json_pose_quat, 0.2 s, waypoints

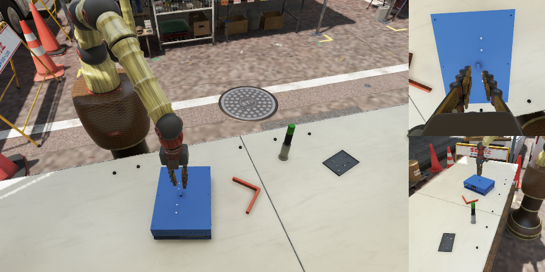R 653 282 180, 1 0 -100, -24 -97 -1, 24. Base. Camera 1221 279 961, -70 13 -70, 22 97 -4
{"arm": {"position": [0.653, 0.282, 0.180], "rotation": [0.003, -0.993, 0.121, -0.005], "gripper": 0.024}, "base": [0.000, 0.000, 0.000]}

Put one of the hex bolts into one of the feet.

{"arm": {"position": [0.652, 0.283, 0.179], "rotation": [0.002, -0.993, 0.121, -0.005]}, "base": [0.000, 0.017, 0.000]}
